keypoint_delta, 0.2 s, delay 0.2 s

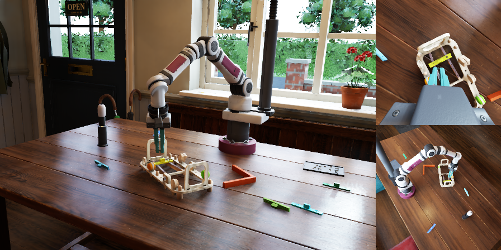R -89 379 1132, 3 97 24, 100 -3 0, 6. Camera 471, 1 24 97, 100 -3 0

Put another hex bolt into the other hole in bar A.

R490534507498498500487501498
